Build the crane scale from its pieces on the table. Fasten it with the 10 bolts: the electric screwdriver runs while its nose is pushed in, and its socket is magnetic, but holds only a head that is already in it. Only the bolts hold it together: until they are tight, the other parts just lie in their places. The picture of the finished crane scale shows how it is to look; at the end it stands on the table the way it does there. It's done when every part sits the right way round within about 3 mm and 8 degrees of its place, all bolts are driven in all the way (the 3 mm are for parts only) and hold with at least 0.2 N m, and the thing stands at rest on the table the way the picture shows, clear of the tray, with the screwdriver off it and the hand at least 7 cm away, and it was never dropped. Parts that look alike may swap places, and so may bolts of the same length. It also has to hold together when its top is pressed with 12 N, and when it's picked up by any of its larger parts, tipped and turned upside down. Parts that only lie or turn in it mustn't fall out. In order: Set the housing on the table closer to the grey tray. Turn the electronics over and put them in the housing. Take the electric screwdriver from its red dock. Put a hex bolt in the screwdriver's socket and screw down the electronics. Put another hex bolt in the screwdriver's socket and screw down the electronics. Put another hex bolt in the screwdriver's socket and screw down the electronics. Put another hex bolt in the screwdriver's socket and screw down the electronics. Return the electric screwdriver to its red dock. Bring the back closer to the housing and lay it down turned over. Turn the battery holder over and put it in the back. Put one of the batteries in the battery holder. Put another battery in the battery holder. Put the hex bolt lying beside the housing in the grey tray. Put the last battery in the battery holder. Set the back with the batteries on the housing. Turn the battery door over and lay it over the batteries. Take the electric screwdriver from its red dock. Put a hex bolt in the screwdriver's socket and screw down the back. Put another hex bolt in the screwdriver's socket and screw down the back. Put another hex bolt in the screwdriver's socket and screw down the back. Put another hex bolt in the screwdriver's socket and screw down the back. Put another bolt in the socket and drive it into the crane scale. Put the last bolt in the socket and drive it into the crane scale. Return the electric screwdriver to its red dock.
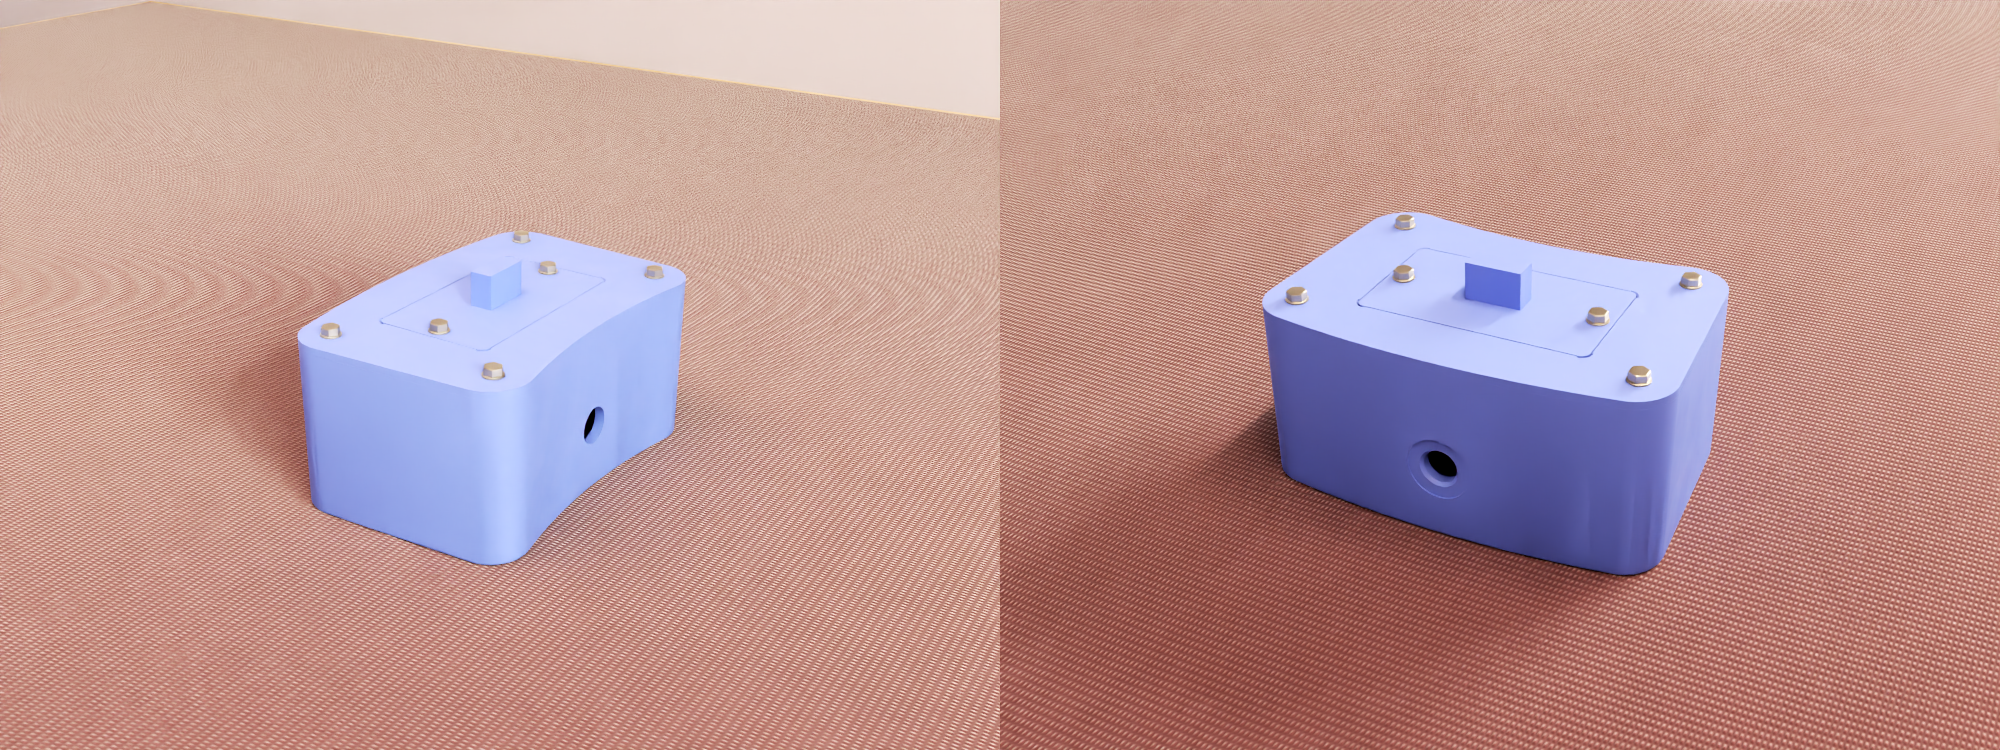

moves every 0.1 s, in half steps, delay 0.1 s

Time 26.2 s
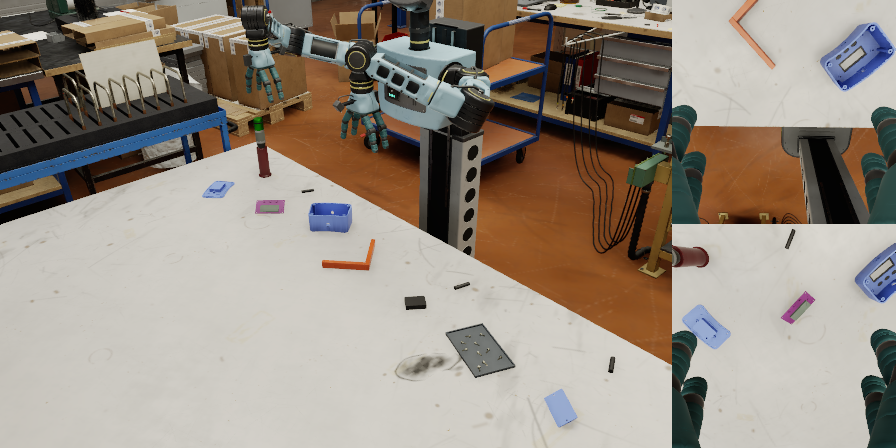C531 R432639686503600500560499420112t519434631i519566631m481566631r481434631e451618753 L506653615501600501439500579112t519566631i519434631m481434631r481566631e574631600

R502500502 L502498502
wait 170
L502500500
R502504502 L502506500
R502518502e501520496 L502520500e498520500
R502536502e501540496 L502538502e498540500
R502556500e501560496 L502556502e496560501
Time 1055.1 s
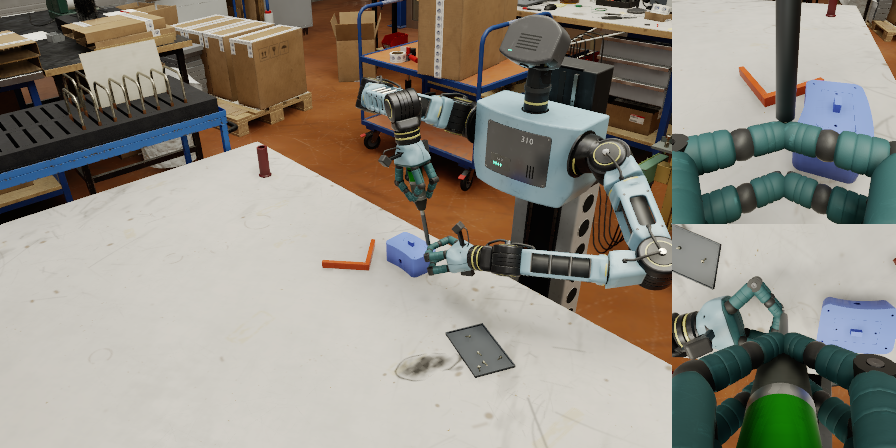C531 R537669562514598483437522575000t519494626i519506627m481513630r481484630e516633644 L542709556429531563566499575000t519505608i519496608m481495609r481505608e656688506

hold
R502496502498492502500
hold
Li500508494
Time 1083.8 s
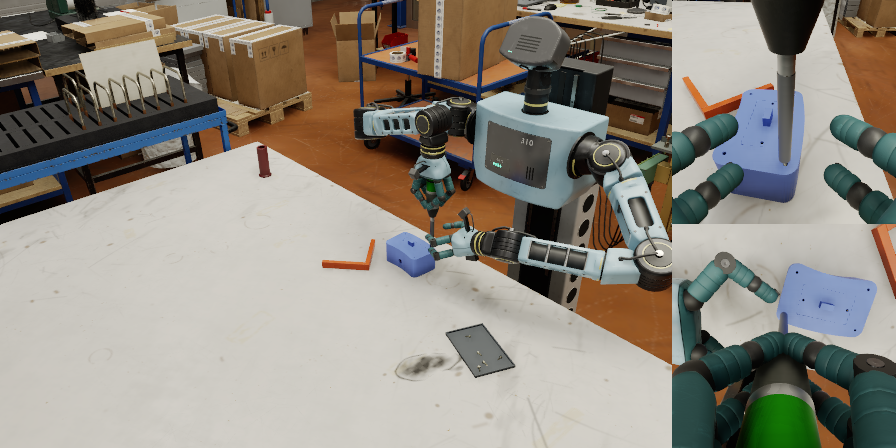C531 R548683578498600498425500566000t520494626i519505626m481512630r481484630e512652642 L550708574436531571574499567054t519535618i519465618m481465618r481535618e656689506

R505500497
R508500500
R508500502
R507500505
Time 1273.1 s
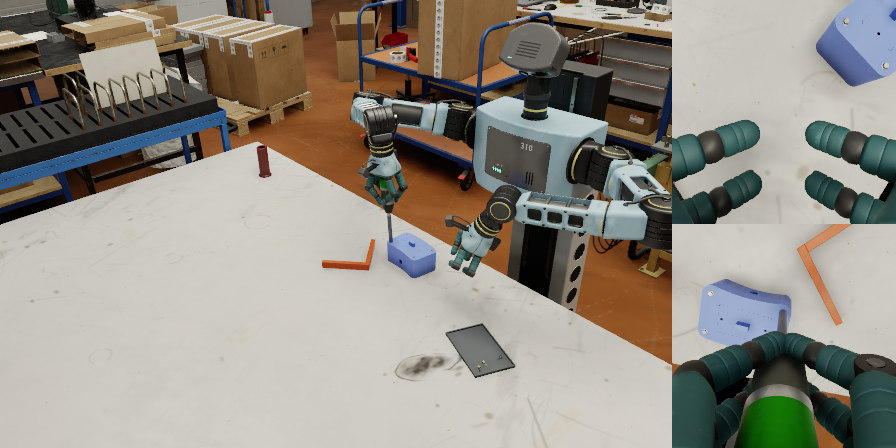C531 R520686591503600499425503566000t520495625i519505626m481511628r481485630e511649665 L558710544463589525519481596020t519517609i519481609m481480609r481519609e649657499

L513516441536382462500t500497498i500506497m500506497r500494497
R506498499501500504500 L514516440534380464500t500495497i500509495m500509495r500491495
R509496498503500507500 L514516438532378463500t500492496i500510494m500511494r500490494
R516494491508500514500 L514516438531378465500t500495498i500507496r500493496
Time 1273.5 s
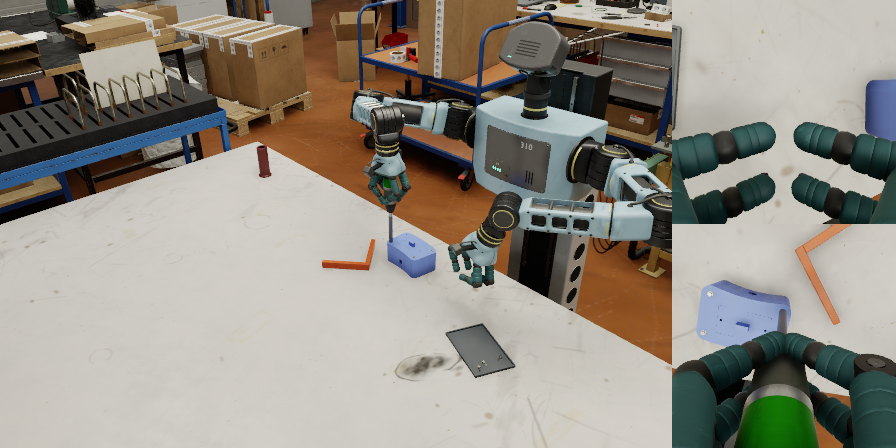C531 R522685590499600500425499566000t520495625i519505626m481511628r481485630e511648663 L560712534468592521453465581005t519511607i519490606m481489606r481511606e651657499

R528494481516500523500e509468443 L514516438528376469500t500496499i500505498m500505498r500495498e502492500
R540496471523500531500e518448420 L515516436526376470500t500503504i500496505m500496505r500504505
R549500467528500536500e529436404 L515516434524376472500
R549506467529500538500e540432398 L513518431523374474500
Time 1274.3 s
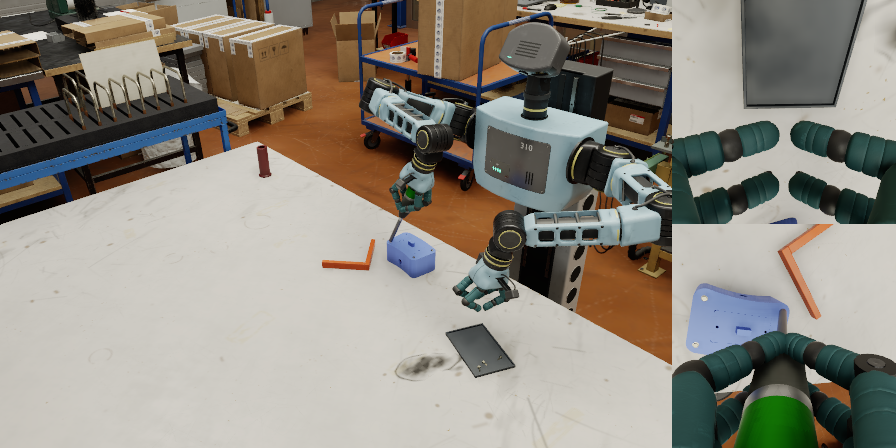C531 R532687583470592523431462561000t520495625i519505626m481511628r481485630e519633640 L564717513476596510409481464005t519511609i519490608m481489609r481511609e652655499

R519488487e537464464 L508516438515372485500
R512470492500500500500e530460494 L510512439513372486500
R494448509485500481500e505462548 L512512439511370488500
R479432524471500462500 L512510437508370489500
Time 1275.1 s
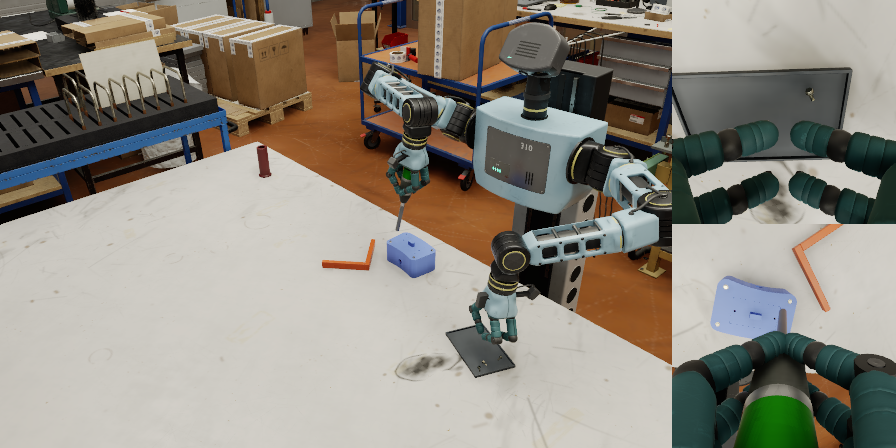C531 R531675584483598513426479564000t520495625i519505626m481511628r481485630e521626650 L567722491486599496524499403006t519511609i519489609m481489609r481511609e649655499

R482466519482500476500 L510522457500406498500e484500501
L510530471500436500500
L505538485500464500500
R502496502500500500500 L503540494
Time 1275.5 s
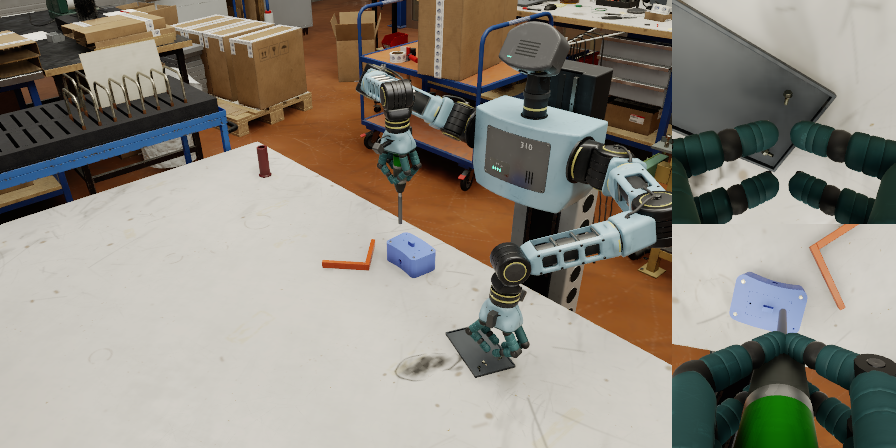C531 R528669587500600500425500566000t520495625i519505626m481511628r481485630e518629660 L569726483491599490575500433006t519511609i519489609m481489609r481511609e647656499

L502530498
hold
R502498502
hold
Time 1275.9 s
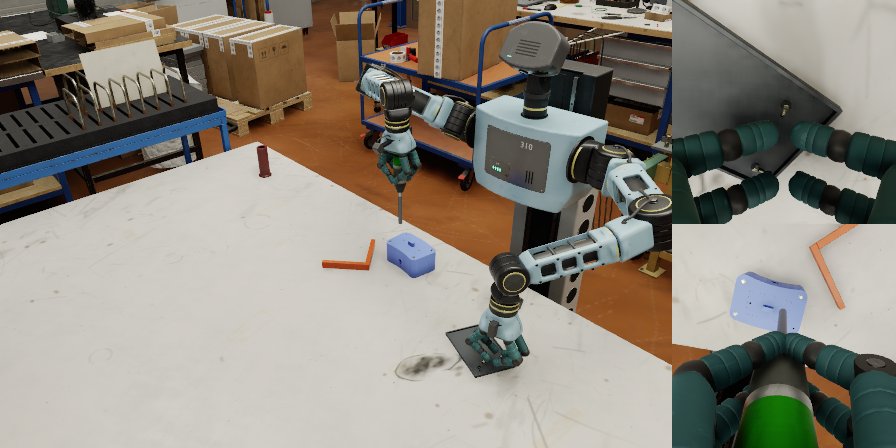C531 R528669587500600500425500566000t520495625i519505626m481511628r481485630e518629660 L569731483492599490578500437006t519511609i519489609m481489609r481511609e646658499

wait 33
L502504502
L504508503
L503512505
L503512505
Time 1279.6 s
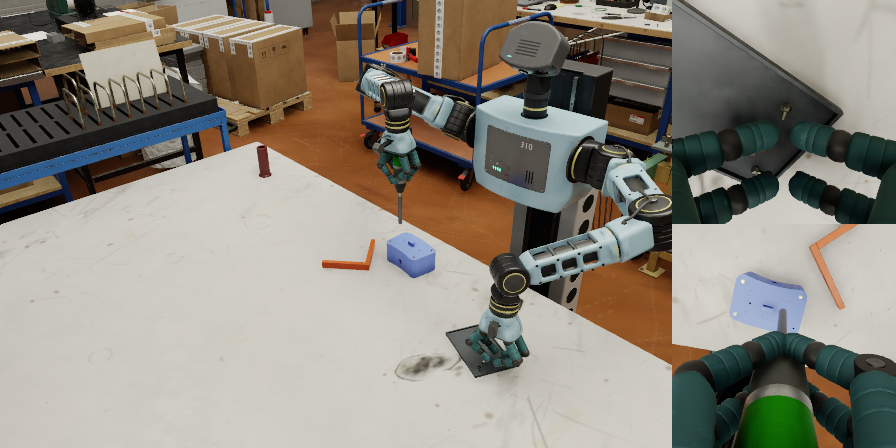C531 R528669587500600500425500566000t520495625i519505626m481511628r481485630e518629660 L569732483492599490577500437006t519511609i519489609m481489609r481511609e646658499

L503510507
L503510507
L503510505
L502510502
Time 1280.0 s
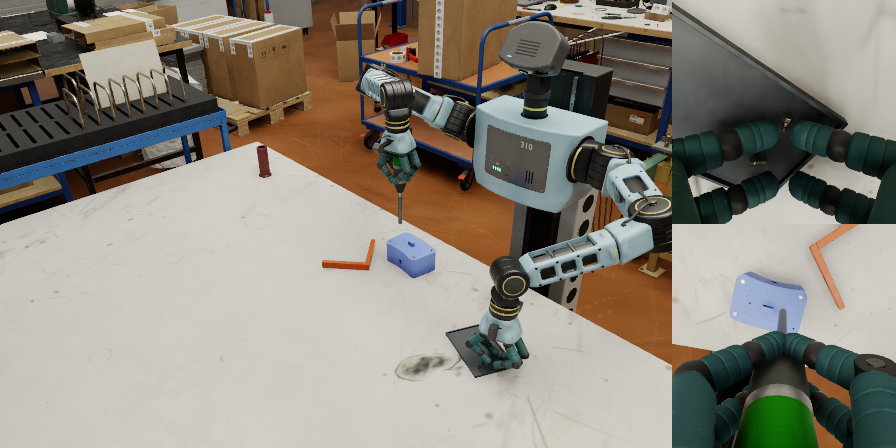C531 R528669587500600500425500566000t520495625i519505626m481511628r481485630e518629660 L569734483492599490577500437006t519511609i519489609m481489609r481511609e646659499

L502508500
hold
hold
hold
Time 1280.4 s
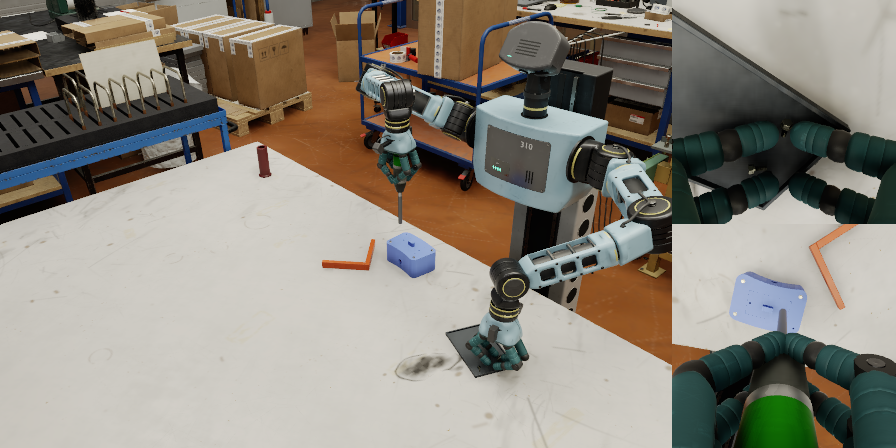C531 R528669587500600500425500566000t520495625i519505626m481511628r481485630e518629660 L569735483492599490577500437005t519511609i519489609m481489609r481511609e646659499

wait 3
Li500499501
Lt500501501
hold
Lt500497501i500503501m500503500r500497500
Lt500496501i500504501m500505501r500495501
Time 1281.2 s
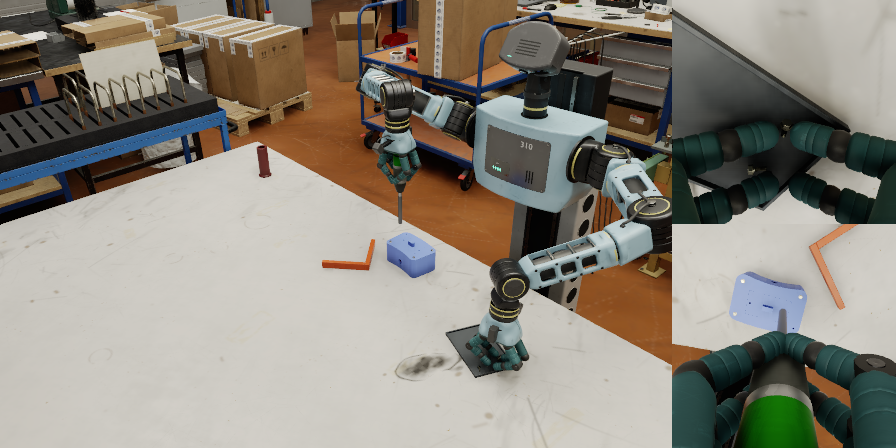C531 R528669587500600500425500566000t520495625i519505626m481511628r481485630e518629660 L569735483492599490577500437005t519511608i519489608m481489609r481511609e646659499

Lt500496500m500505500r500495500
L500504502t500501500i500500501m500505500r500495500
Lt500500499i500501499m500501498r500499498
Lt500499499i500502498m500501497r500499497
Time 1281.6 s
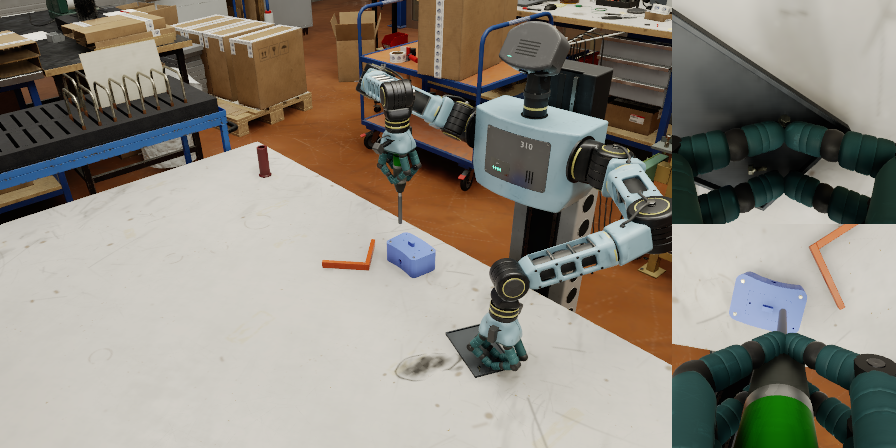C531 R528669587500600500425500566000t520495625i519505626m481511628r481485630e518629660 L569735483492599490577500437000t519508608i519493608m481494610r481507610e646659499

Lt500498500i500502499m500502497r500498497
hold
hold
hold
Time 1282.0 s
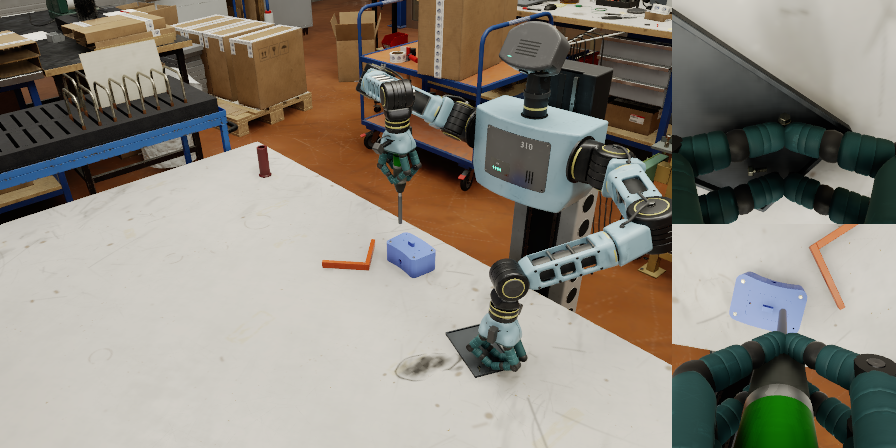C531 R528669587500600500425500566000t520495625i519505626m481511628r481485630e518629660 L569735483492599490577500437000t519506607i519494607m481494608r481507608e646659499

hold
Lt500499500i500502499m500503498r500497498
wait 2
Lr500497498
Lt500499500i500502499m500504498r500496498
Li500503499
Lt500498499i500503498m500505497r500495497
Li500504498
Lt500497499i500505497m500506496r500494496
L502498502t500497498m500507495r500493495
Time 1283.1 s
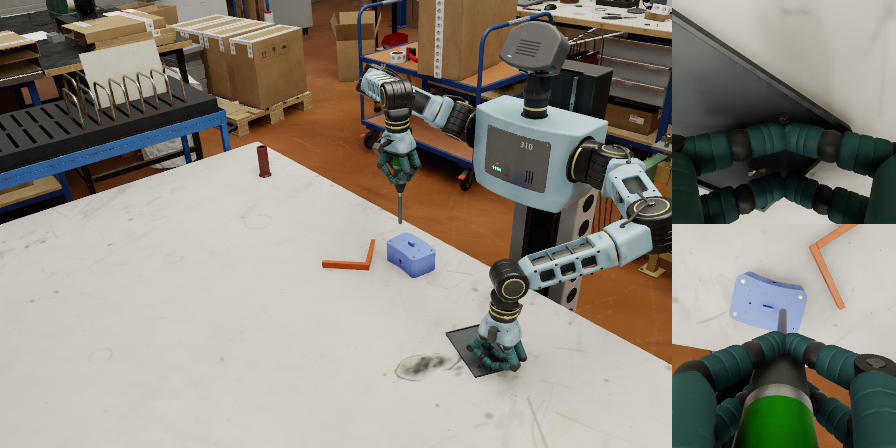C531 R528669587500600500425500566000t520495625i519505626m481511628r481485630e518629660 L569736483492599490577500437000t519505607i519495607m481494608r481506608e646659499

L502490502t500496498i500506496
L502478502i500507495m500508494r500492494
L502468502t500495497
L504464503
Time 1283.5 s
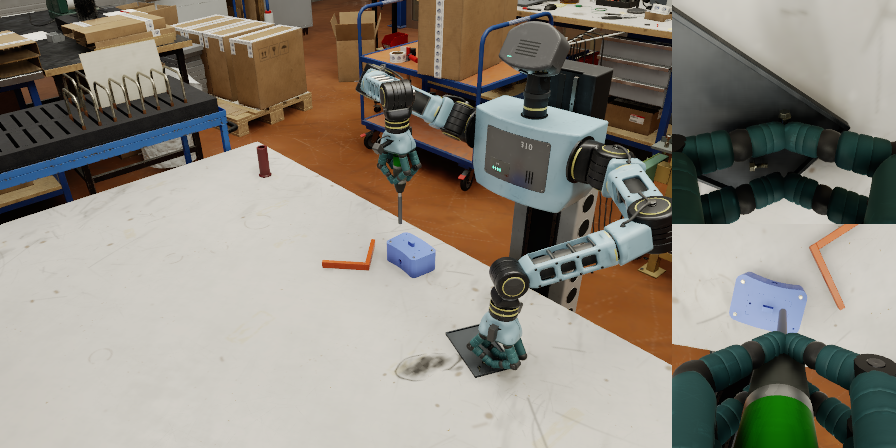C531 R527669587500600500425500566000t520495625i519505626m481511628r481485630e518629660 L569734483492599490577500437000t519505608i519495607m481495608r481506608e646659499

L504472503
hold
hold
hold
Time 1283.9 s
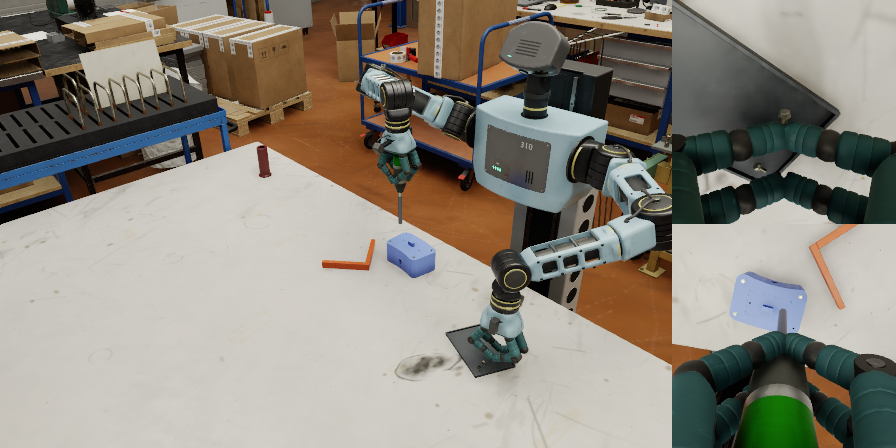C531 R528669587500600500425500566000t520495625i519505626m481511628r481485630e518629660 L569730484492599490577500437000t519505608i519495608m481495608r481506608e647657499

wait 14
L499498504
L492496519503500496500
L483496535507500493500
L479498547510500492500
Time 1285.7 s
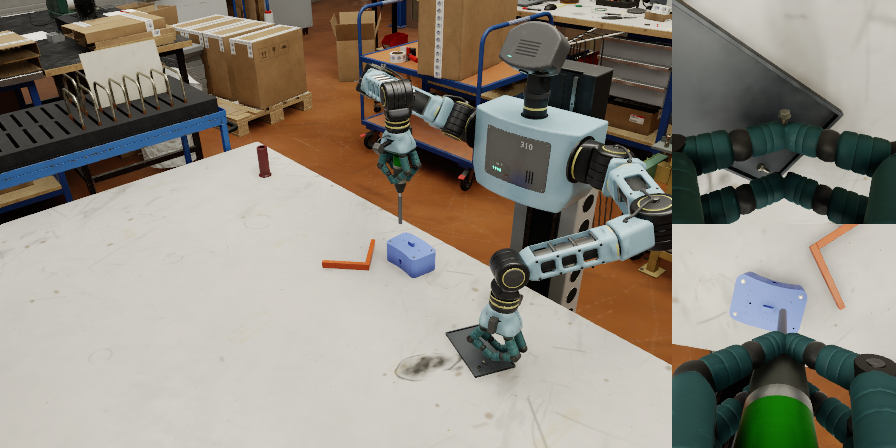C531 R528669587500600500425500566000t520495625i519505626m481511628r481485630e518629660 L569730484492599490577500437000t519505608i519495608m481495608r481506608e647657499

L476506548510500492500
L483516535507500493500
L490526522
L496526509
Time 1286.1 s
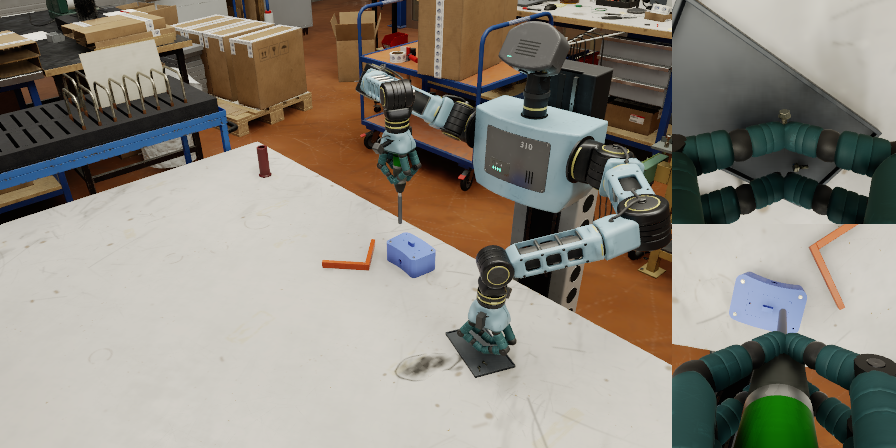C531 R527669587500600500425500566000t520495625i519505626m481511628r481485630e518629660 L565731492497600495577499437000t519505608i519495608m481495608r481506608e641658500

L499520504
hold
L502504502
hold
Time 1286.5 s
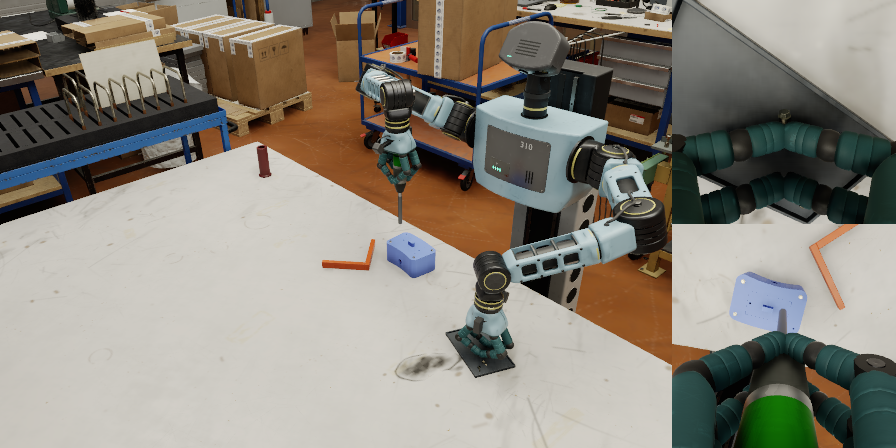C531 R528669587500600500425500566000t520495625i519505626m481511628r481485630e518629660 L565734492498600496577499437000t519505608i519495608m481495608r481506608e639659500

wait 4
Lt500497498i500506496m500506496r500494496
Lt500499500i500502499m500502499r500498499
Lt500501500i500499500m500499500r500501500
Lt500503500i500496500m500497500r500503500
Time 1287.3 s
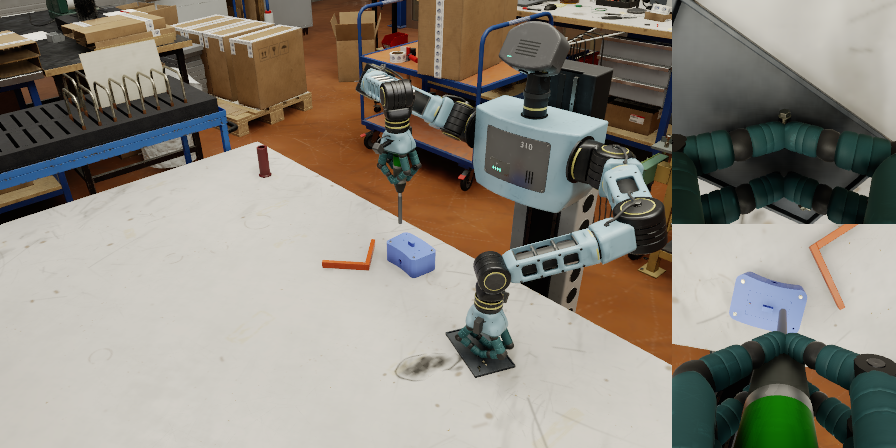C531 R528669587500600500425500566000t520495625i519505626m481511628r481485630e518629660 L565735492497600496577499437000t519505608i519495608m481494608r481506608e639659500

Lt500504500
Li500496500m500497500r500502500
Lt500502500r500502500
Lt500502501i500498501
L502498500
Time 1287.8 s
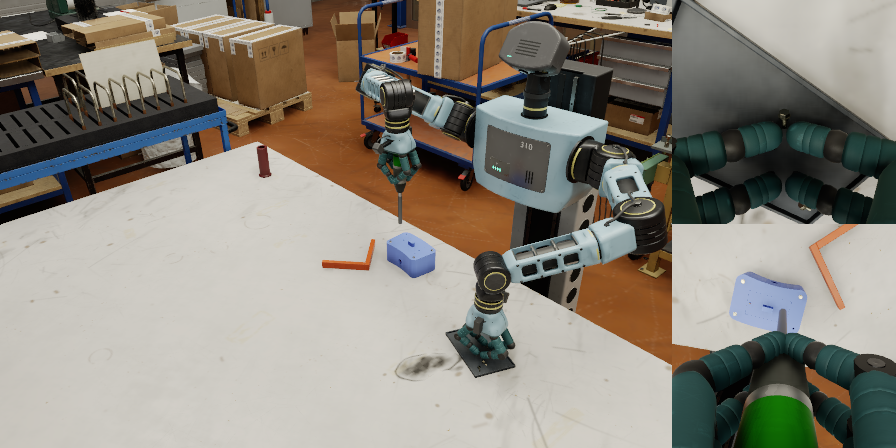C531 R528669587500600500425500566000t520495625i519505626m481511628r481485630e518629660 L565735492497600496577499437001t519509608i519491608m481491608r481509608e639659500

L502492500
L502486500
L502482502
L503480505
L503484505
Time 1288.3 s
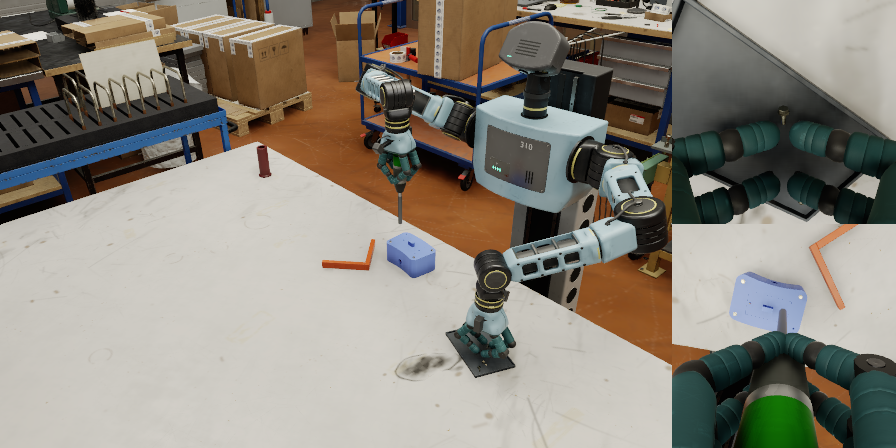C531 R528669587500600500425500566000t520495625i519505626m481511628r481485630e518629660 L565733492497600496577500437004t519511609i519490609m481490609r481510608e640659500

hold
hold
hold
hold
hold
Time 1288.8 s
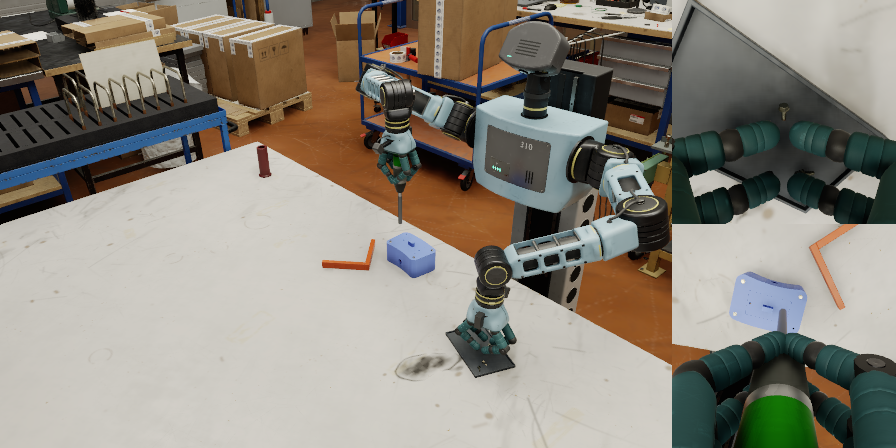C531 R528669587500600500425500566000t520495625i519505626m481511628r481485630e518629660 L565731493497600496577499437004t519511609i519490609m481490609r481510608e640658500

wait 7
L502498502
hold
hold
hold
hold
hold
L502504502
L502510502500498500500
L504514503500496500500
L504514503e494500501
L502512502
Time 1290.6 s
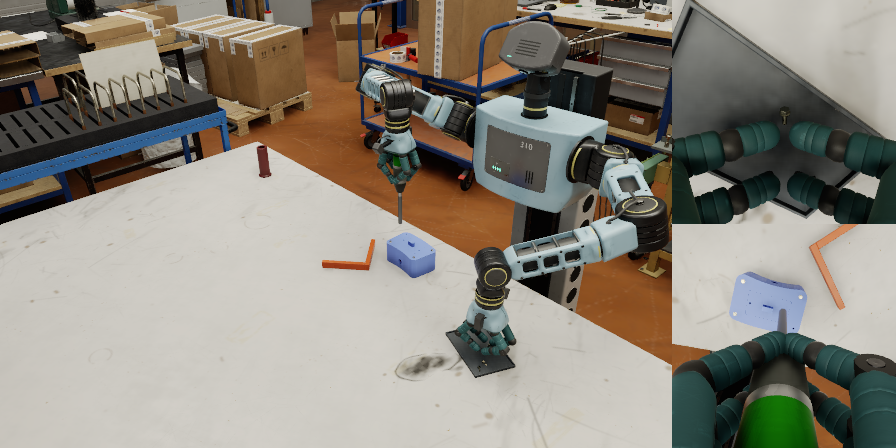C531 R528669587500600500425500566000t520495625i519505626m481511628r481485630e518629660 L565733493498600496578499437004t519511609i519490609m481490609r481510608e640659500

L502512502
L502512502
L502510500
L502506500
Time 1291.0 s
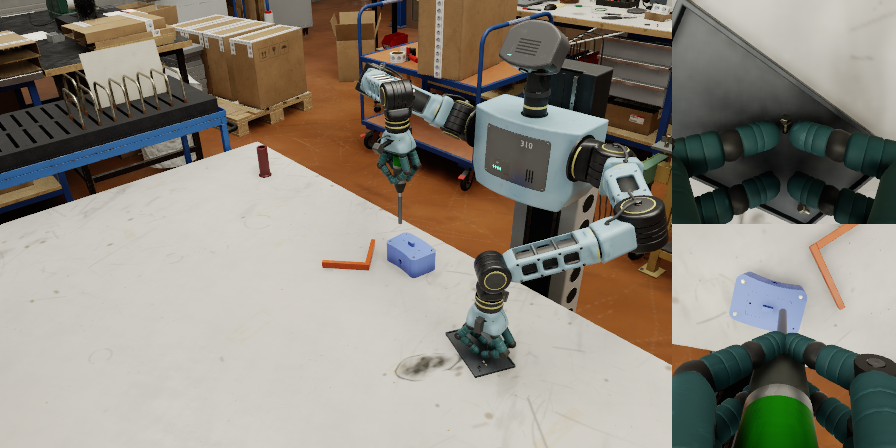C531 R528669587500600500425500566000t520495625i519505626m481511628r481485630e517628660 L565735493498600496578499438004t519511609i519490609m481490609r481510608e640659500

hold
Lr500501501
hold
Li500499501
hold
hold
Lt500501501
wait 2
Lt500497501i500502501m500503500r500496499
Lt500496501i500504501m500504501r500495500
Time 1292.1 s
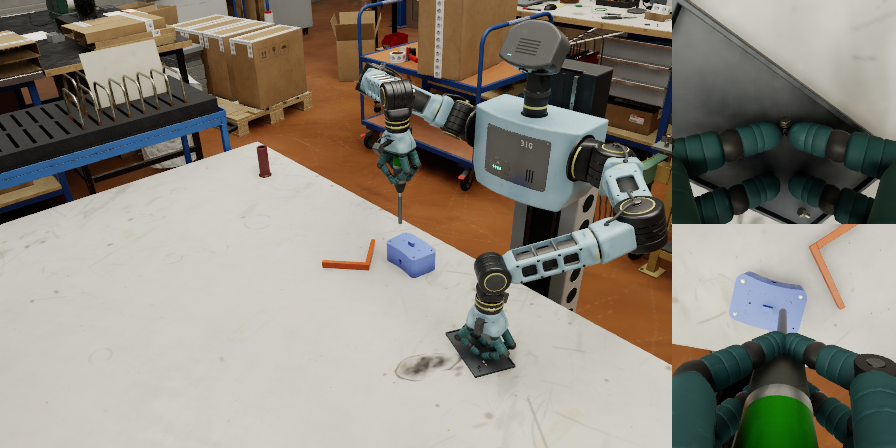C531 R528669587500600500425500566000t520495625i519505626m481511628r481485630e517628660 L565736493498600496579499438004t519510609i519490608m481490609r481511609e639659500

L502504500t500495501m500504501r500495500
Lt500498500m500502500r500498500
Lt500499499i500502499m500503498r500497498
Lt500499499i500503498m500504497r500496497
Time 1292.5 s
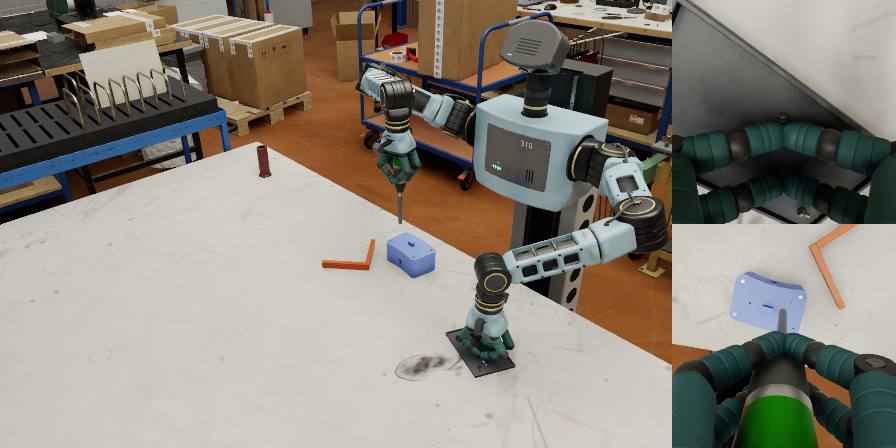C531 R528669587500600500425500566000t520495625i519505626m481511628r481485630e517628660 L565736493498600496579500438000t519505609i519494609m481493609r481507609e639659500

hold
hold
Li500501500
hold
Lt500499500i500502500m500504498
hold
Li500502499
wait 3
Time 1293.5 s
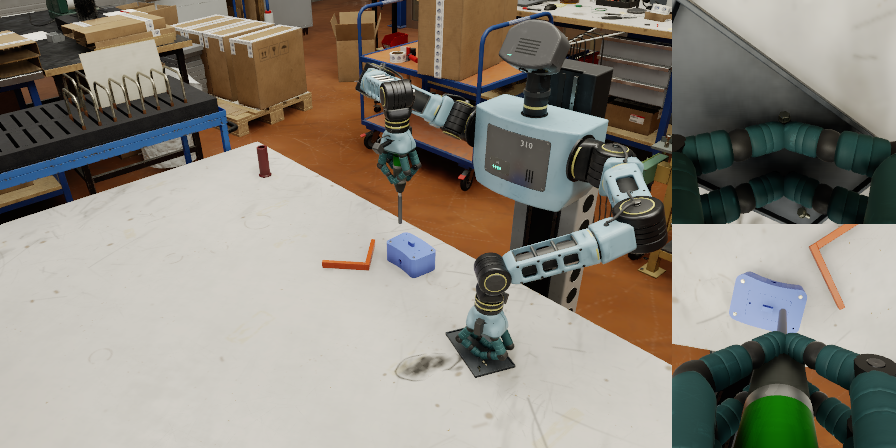C531 R528669587500600500425500566000t520495625i519505626m481511628r481485630e517628660 L565736493498600496579500438000t519505608i519495608m481494609r481506609e639659500

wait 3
L504500503
L502490502
L502480502
L500468502t500498499i500503499m500504497r500496497
L498462502i500503498m500505497r500495497
L498470500t500497498i500504497m500506496r500494496
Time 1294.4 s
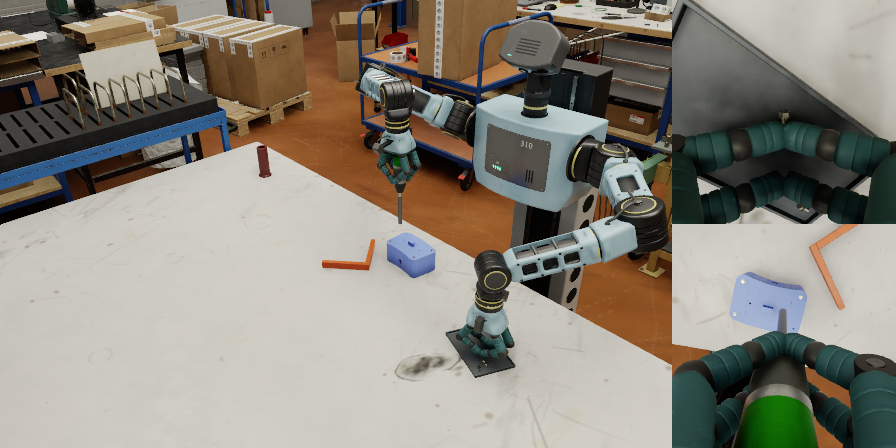C531 R527669587500600500425500566000t520495625i519505626m481511628r481485630e517628660 L565734493498600496579500438000t519505608i519495608m481494609r481506609e640658500

L500482500i500505497
Lt500496497i500505496m500507495r500493495
Li500506496
L502498502i500507495m500508494r500492494
